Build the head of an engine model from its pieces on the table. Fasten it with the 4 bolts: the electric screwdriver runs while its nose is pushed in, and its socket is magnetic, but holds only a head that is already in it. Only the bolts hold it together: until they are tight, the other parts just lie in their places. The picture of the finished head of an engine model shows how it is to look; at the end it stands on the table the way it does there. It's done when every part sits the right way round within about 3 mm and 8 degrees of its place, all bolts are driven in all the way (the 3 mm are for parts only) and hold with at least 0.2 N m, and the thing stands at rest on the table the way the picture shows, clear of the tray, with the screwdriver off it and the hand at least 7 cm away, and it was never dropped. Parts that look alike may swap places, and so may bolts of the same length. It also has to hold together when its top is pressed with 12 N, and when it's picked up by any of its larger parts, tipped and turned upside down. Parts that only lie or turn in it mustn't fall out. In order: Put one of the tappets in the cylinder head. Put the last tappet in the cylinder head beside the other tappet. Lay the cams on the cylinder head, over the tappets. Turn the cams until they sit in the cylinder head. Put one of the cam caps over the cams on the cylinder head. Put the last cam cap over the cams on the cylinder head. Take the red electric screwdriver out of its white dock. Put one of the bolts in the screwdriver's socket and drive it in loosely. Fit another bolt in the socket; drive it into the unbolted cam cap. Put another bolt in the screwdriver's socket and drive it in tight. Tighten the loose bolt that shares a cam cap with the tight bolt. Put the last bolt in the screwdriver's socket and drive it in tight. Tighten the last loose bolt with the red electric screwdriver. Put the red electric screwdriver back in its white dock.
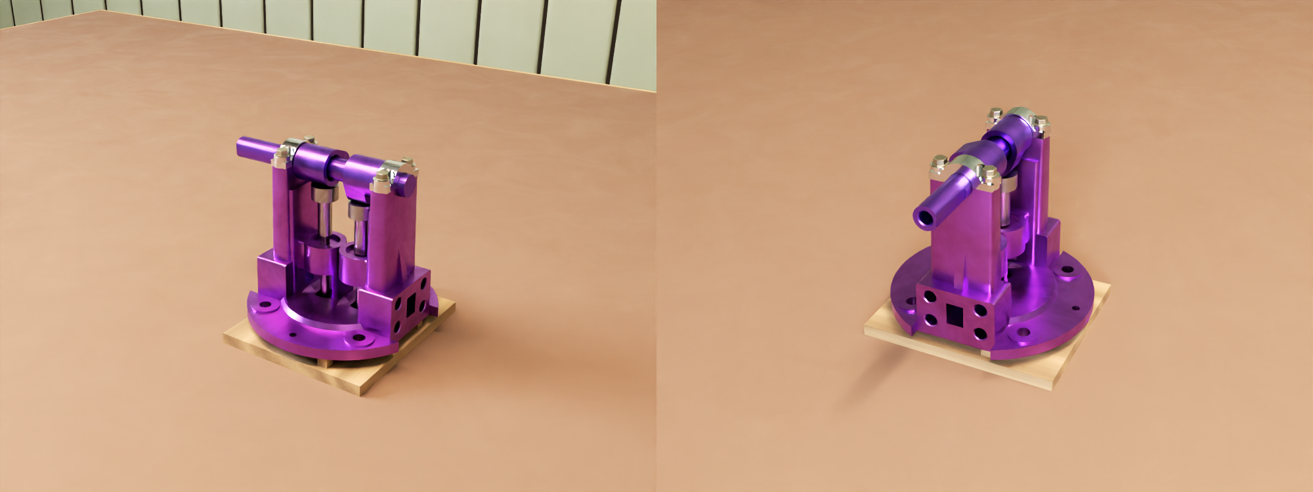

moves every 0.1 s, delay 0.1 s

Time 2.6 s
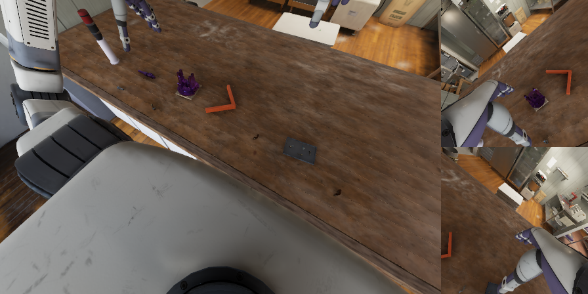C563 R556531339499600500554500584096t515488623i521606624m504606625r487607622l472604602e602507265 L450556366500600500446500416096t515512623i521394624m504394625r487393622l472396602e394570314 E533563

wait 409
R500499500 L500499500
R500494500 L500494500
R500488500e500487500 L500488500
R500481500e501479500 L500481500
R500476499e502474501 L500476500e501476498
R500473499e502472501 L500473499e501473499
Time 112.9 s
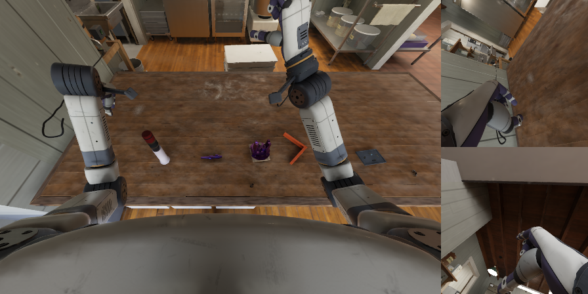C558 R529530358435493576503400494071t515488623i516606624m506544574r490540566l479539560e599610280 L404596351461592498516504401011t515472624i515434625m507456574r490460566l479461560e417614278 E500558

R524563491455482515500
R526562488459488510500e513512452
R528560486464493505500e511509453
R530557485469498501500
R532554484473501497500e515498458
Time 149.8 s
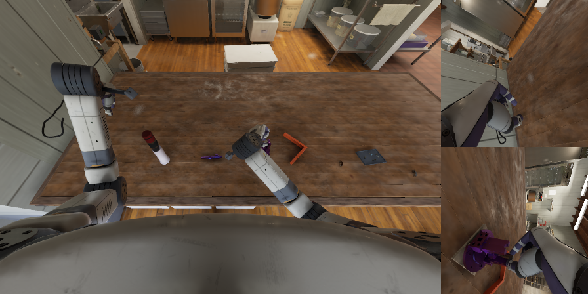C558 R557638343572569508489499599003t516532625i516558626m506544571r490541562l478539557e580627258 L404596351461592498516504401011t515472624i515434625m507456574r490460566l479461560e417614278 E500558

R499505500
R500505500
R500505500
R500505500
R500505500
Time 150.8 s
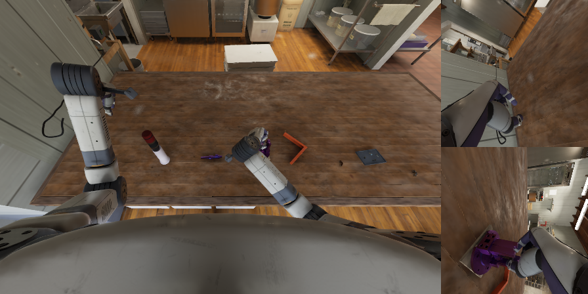C558 R557643343572569508489499599003t516532625i516558626m506544571r490541562l478539557e580628257 L404596351461592498516504401011t515472624i515434625m507456574r490460566l479461560e417614278 E500558

hold
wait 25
Rt500502499i500498499
Rt500501500i500499500
Rt500498500i500502500
Rt500496500i500504500
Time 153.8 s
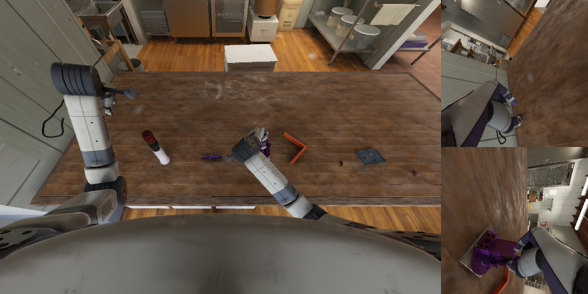C558 R557643343572569508489499599004t516532625i516558626m506544571r490541562l478539557e580628257 L404596351461592498516504401011t515472624i515434625m507456574r490460566l479461560e417614278 E500558

Rt500493500i499510499r500500501
Rt500495500i499508500m500500502r500500502l500500502
Rt500499500i499505500
Rm500500502r500500502
Rm500500502
Rr500499501l501500501
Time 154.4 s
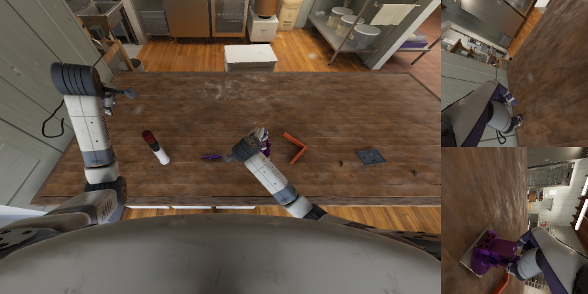C558 R557643343572569508489499599013t516526625i515567626m506544573r490541565l478539559e580628257 L404596351461592498516504401011t515472624i515434625m507456574r490460566l479461560e417614278 E500558

Rt499501500i500499500r500499501
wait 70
R500498500
R499495500
R499490500
R499484500
R500480500
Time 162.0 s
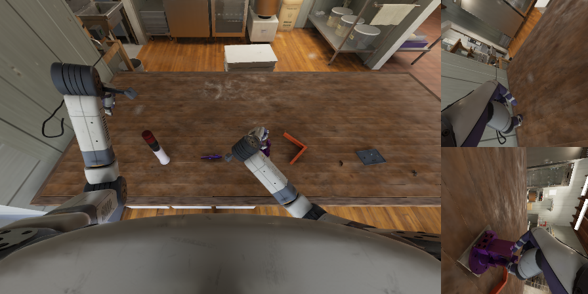C558 R556641343571569508489499599012t515528625i515566626m506544574r490540566l479539560e579628257 L404596351461592498516504401011t515472624i515434625m507456574r490460566l479461560e417614278 E500558

R502478500500500501500
R509474501501502503500
R519472503502503505500
R529472505502504507500
R537472505503504508500e519493504
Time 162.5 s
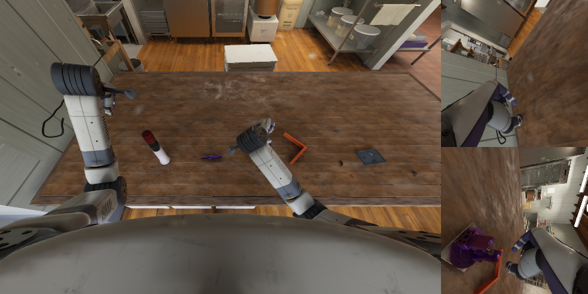C558 R560628343569572508491497600012t515528625i515566626m506544574r490540566l479539560e580627261 L404596351461592498516504401011t515472624i515434625m507456574r490460566l479461560e418614278 E500558

R541474506503504509500
R544475507503505509500
R544476507503505509500
R544476506502505509500
R543476506502505509500
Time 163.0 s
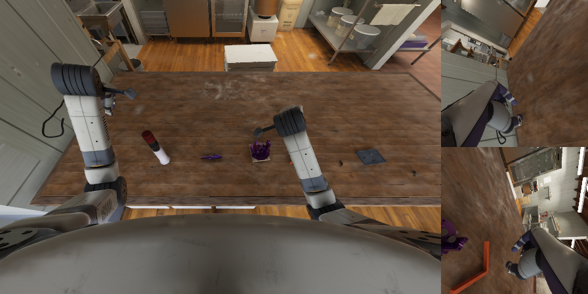C558 R581614347556582507501491600012t515528625i515566626m506544574r490540566l479539560e590623263 L404596351461592498516504401011t515472624i515434625m507456574r490460566l479461560e417614278 E500558

R543475506502506508500
R540474506502506508500
R537473505502505508500
R530476504501504507500
R520483503501503505500
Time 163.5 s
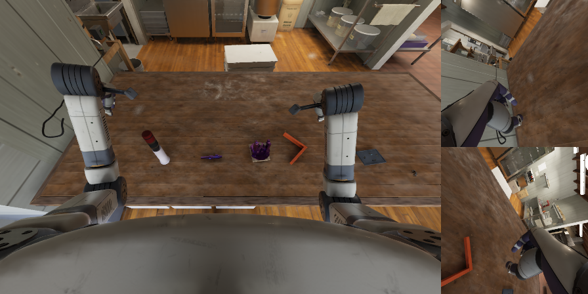C558 R603601349543590505512489599012t515528625i515566626m506544574r490540566l479539560e597618269 L404596351461592498516504401011t515472624i515434625m507456574r490460566l479461560e417614278 E500558

R510490502
R503496500
hold
hold
hold
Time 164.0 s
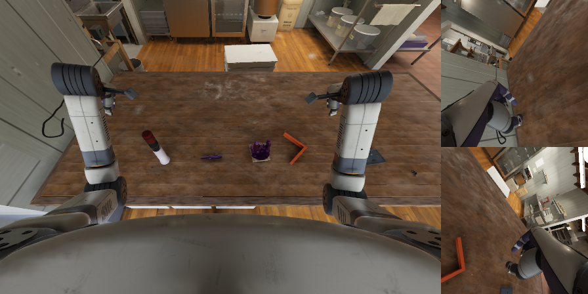C558 R608596350539592505515489598012t515528625i515566626m506544574r490540566l479539560e599615272 L404596351461592498516504401011t515472624i515434625m507456574r490460566l479461560e417614278 E500558

hold
B500498500
B500493500
B500487500
B500480500
B500474500
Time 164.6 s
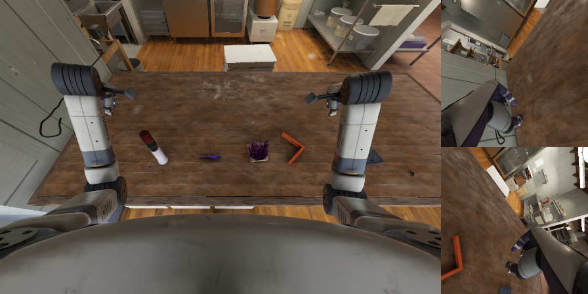C558 R609596350539592505515489598012t515528625i515566626m506544574r490540566l479539560e598615272 L404596351461592498516504401011t515472624i515434625m507456574r490460566l479461560e417614278 E500558

B500467500
B500461500
B500456500
B500451500
B500446500
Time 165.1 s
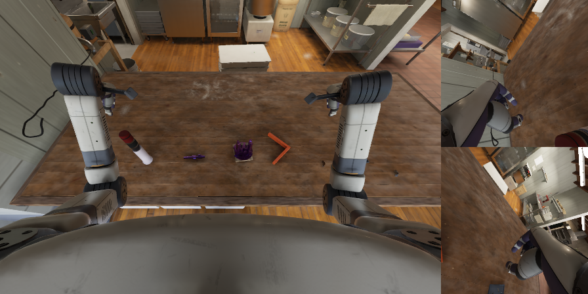C558 R608596350539592505515489598012t515528625i515566626m506544574r490540566l479539560e596615272 L404596351461592498516504401011t515472624i515434625m507456574r490460566l479461560e415614278 E500558

B500442500
B500439500
B500435500
B500433500
B500431500
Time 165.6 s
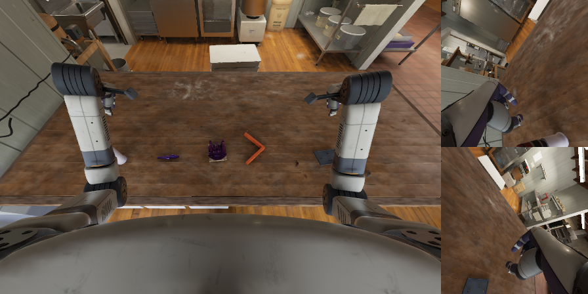C558 R608596350539592505515489598012t515528625i515566626m506544574r490540566l479539560e595615272 L404596351461592498516504401011t515472624i515434625m507456574r490460566l479461560e414614278 E500558

B500428500
B500427500
B500427500
B500427500
B500428501
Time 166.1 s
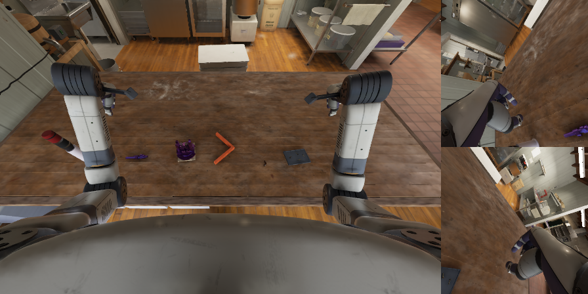C558 R608596350539592505515489598012t515528625i515566626m506544574r490540566l479539560e594615272 L404596351461592498516504401011t515472624i515434625m507456574r490460566l479461560e413614278 E500558

B500430501
B500433500
B500436500
B500439500
B500442500
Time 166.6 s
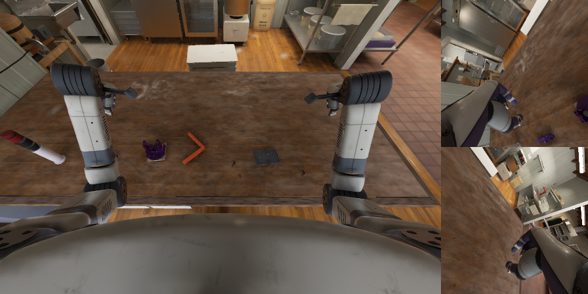C558 R608596350539592505515489598012t515528625i515566626m506544574r490540566l479539560e595615272 L404596351461592498516504401011t515472624i515434625m507456574r490460566l479461560e414614278 E500558

B500446500
B500450500
B500456500
B500462500
B500468500
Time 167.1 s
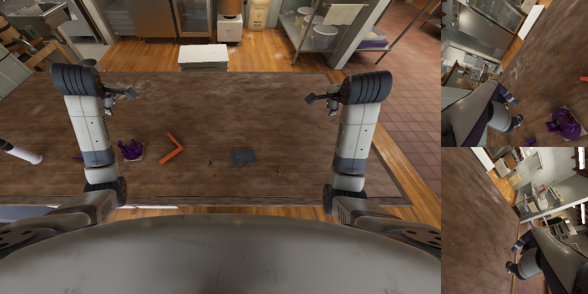C558 R608596350538592505515489598012t515528625i515566626m506544574r490540566l479539560e596615272 L404596351461592498516504401011t515472624i515434625m507456574r490460566l479461560e415614278 E500558

B500473500
B500479500
B500486500
B500493500
hold
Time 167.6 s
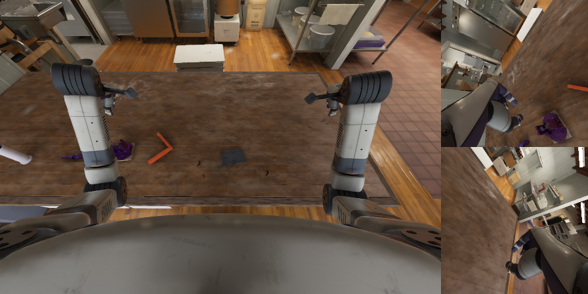C558 R608596350538592505515489598012t515528625i515566626m506544574r490540566l479539560e597615272 L404596351461592498516504401011t515472624i515434625m507456574r490460566l479461560e416614278 E500558

hold
hold
hold
hold
hold
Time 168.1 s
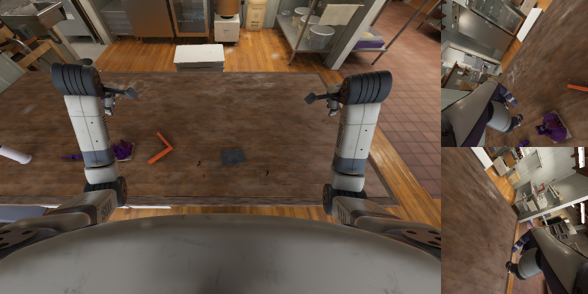C558 R608596350539592505515489598012t515528625i515566626m506544574r490540566l479539560e598615272 L404596351461592498516504401011t515472624i515434625m507456574r490460566l479461560e417614278 E500558

hold
hold
hold
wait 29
Lt500503500i500498500
L496503499500500499500t500512500i500488500
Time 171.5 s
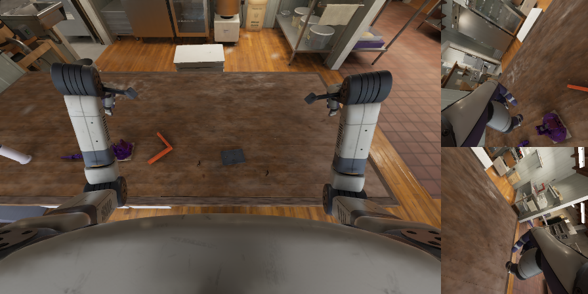C558 R608596350539592505515489598012t515528625i515566626m506544574r490540566l479539560e599615272 L404596351461592498516504401011t515472624i515434625m507456574r490460566l479461560e417614278 E500558

L489507498i500489500
L478513495500501497500
L467519493500501495500
L459523492500501495500
L456525491500501494500
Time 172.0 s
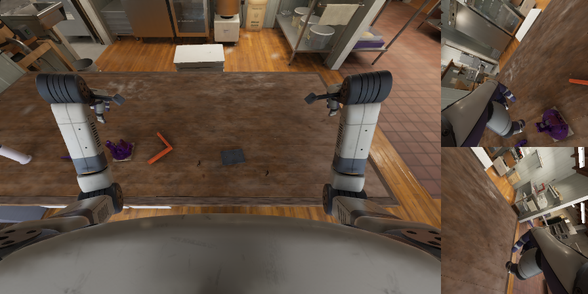C558 R608596350539592505515489598012t515528625i515566626m506544574r490540566l479539560e598615272 L393602349466594498515503401029t515483624i515423625m507456574r490460566l479461560e415616273 E500558

L456525491500502494500
L457524491500502495500
L458525491500501495500
L457526491501501494500
L456526491501501494500
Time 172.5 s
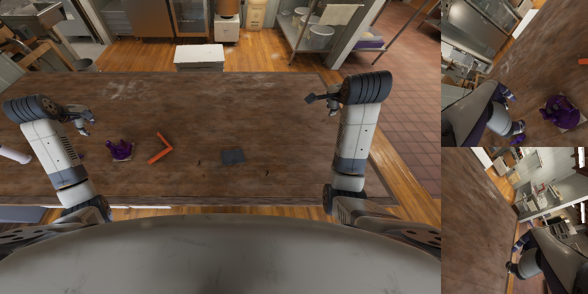C558 R608596350539592505515489598012t515528625i515566626m506544574r490540566l479539560e599615272 L372615345476597498512501401029t515484624i515423625m507456574r490460566l479461560e408617263 E500558

L456526492500501495500
L457526492500502495500e489494497
L459527492501502495500
L460529491501501495500
L460530491500501495500
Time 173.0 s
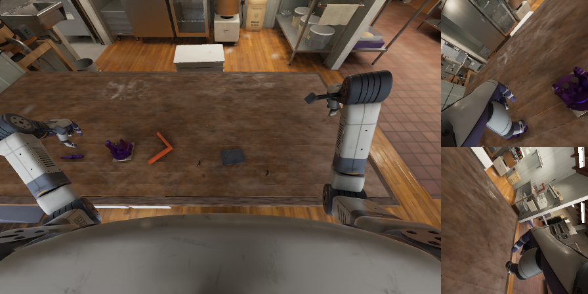C558 R608596350539592505515489598012t515528625i515566626m506544574r490540566l479539560e599615272 L347631340488599499509501400029t515484624i515423625m507456574r490460566l479461560e402614260 E500558

L461532492500501495500
L463532493501501495500
L468532493501501495500
L473530495500501496500
L481524496500501498500
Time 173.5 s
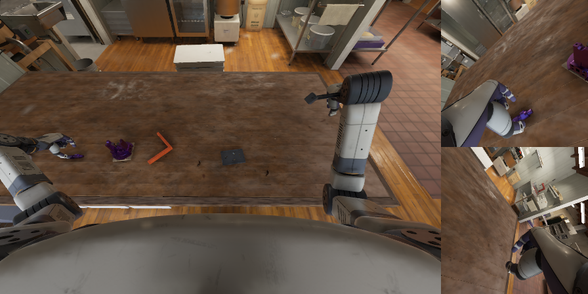C558 R608596350539592505515489598012t515528625i515566626m506544574r490540566l479539560e599615272 L330646336497600500507500400029t515484624i515423625m507456574r490460566l479461560e393606262 E500558

L491515498500501499500
L497508499
hold
hold
hold
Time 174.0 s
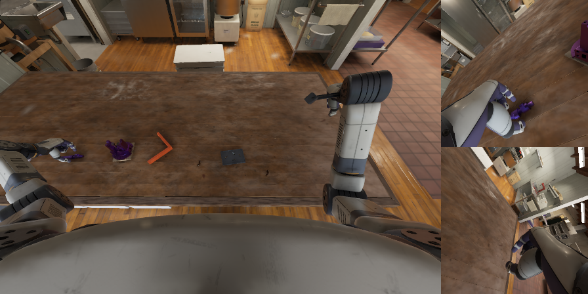C558 R608596350539592505515489598012t515528625i515566626m506544574r490540566l479539560e599615272 L325654335500600500506500400029t515484624i515423625m507456574r490460566l479461560e389601265 E500558

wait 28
L500501500
L500503500
L500505500501500499500
L501509500
L500510500500500499500
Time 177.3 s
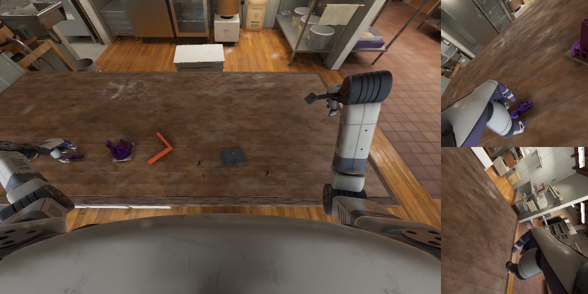C558 R608596350539592505515489598012t515528625i515566626m506544574r490540566l479539560e599615272 L325655335501600500506500400029t515484624i515423625m507456574r490460566l479461560e389601265 E500558

L500508500
L500504500
L501503500
hold
hold
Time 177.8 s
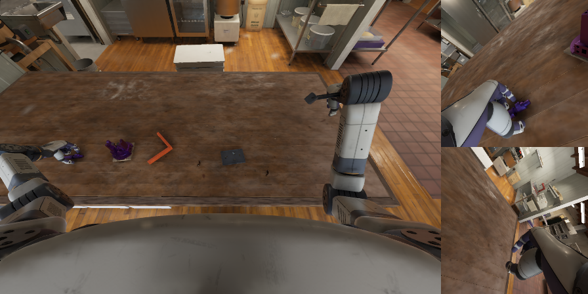C558 R608596350539592505515489598012t515528625i515566626m506544574r490540566l479539560e599615272 L325659335501600500506500400029t515484624i515423625m507456574r490460566l479461560e389600266 E500558

Lt500494500i500505500
hold
Li500505500
Lt500496500i500505500
Lt500497500i500505500
Lt500497500i500506500
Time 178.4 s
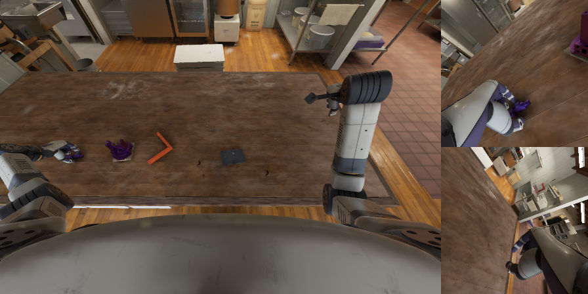C558 R608596350539592505515489598012t515528625i515566626m506544574r490540566l479539560e599615272 L325659335501600500506500400021t515478624i515428625m507456574r490460566l479461560e389600266 E500558

Lt500497500i500506500
Lt500496500i500506500
Li501506500
Lt500496500i501507500
Lt500496500i501507499
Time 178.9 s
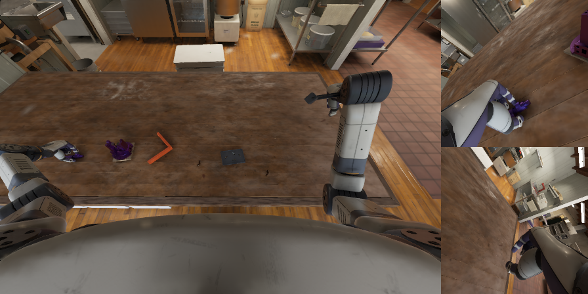C558 R608596350539592505515489598012t515528625i515566626m506544574r490540566l479539560e598615272 L325659335501600501506500400012t515473624i515435626m507456574r490460566l479461560e389600266 E500558

Lt500496500i501507499
Lt500496500i501507499
Lt500500499i500501500
Lt500496499i500504499m499500499r500500499l500500499
Lt501494498i501506497m500500497r500500497l501500497
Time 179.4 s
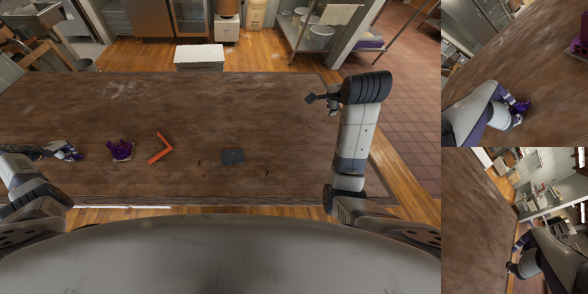C558 R608596350539592505515489598012t515528625i515566626m506544574r490540566l479539560e598615272 L325659335501600500506500400005t515469624i516442626m507456574r490460566l479461560e389600266 E500558

hold
Lt500494499i501506498m500500497r500500497
Lt500494499m500500497r500500497l500500498
Lm500500497l500500498
Lm500500497r500500497l500500498
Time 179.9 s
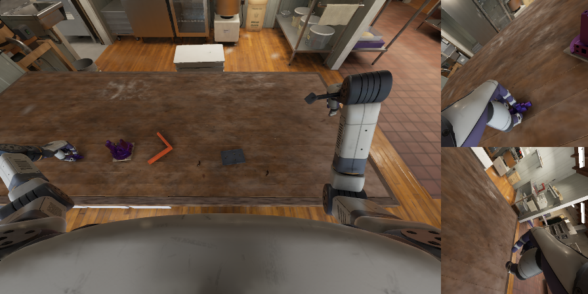C558 R608596350539592505515489598012t515528625i515566626m506544574r490540566l479539560e599615272 L325659335501600500506500400002t515467624i516444625m506456570r491460562l479461556e389600266 E500558

Li501505499m500500497l500499498
Lm500500497r499499498
Lt501494498m500500497l500499498
Li501506498
Lt501493498r500499499l500499499
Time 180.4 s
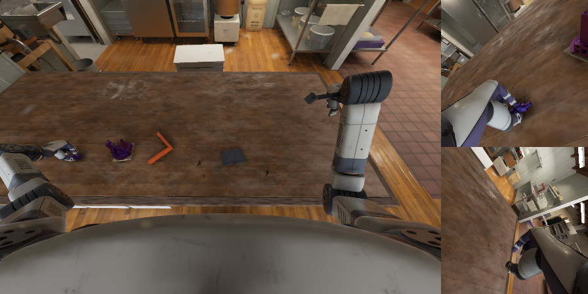C558 R608596350539592505515489598012t515528625i515566626m506544574r490540566l479539560e599615272 L325659335501600500506500400002t515467624i516444625m507456566r490460559l479460553e389600266 E500558

hold
Lr500498499
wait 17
Lt502493498
hold
hold
hold
Lt501494499
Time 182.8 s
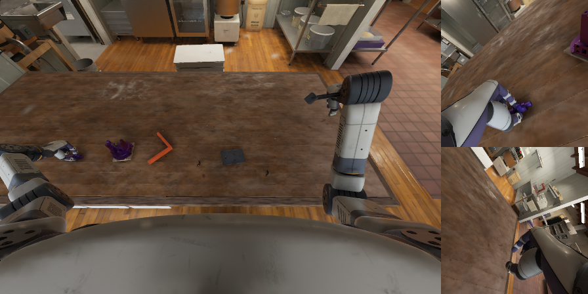C558 R608596350539592505515489598012t515528625i515566626m506544574r490540566l479539560e599615272 L325659335501600500506500400001t516467624i517444625m507456565r490457557l478459552e389600266 E500558

hold
hold
hold
Lt501493498
hold
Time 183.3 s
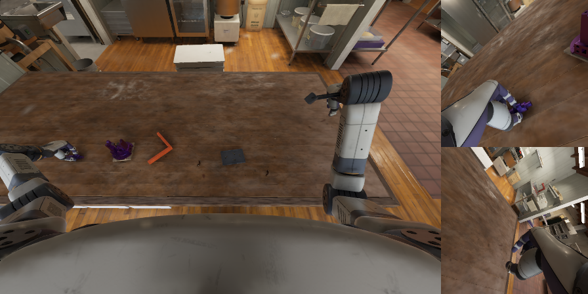C558 R608596350539592505515489598012t515528625i515566626m506544574r490540566l479539560e599615272 L325659335501600500506500400002t516467624i517444625m507456565r490457557l478459552e389600266 E500558

hold
hold
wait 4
L500499500
L500497500
L500493500t502493498
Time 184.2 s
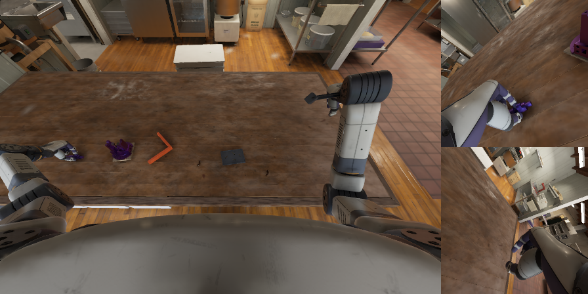C558 R608596350539592505515489598012t515528625i515566626m506544574r490540566l479539560e599615272 L325659335501600500506500400001t516467624i517444625m507456565r490457557l478459552e389600266 E500558

L503486501499499499500
L508480502498499499500
L519476504496498500500t501493498
L529474505493498500500
L537475507491497499500
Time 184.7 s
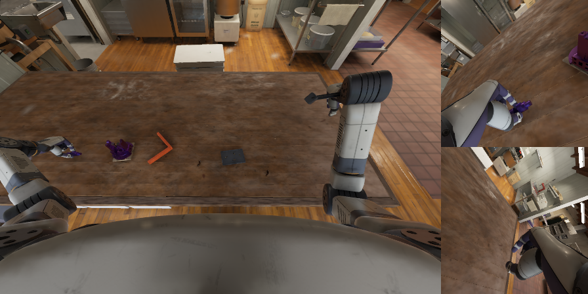C558 R608596350539592505515489598012t515528625i515566626m506544574r490540566l479539560e599615272 L329650336502600497508497400001t516466624i517444625m507456565r490457557l478459552e391603264 E500558

L540477508490497498500e514511505
L543479508490497498500
L544480509490497499500
L546481509490497500500
L546482509490497501500
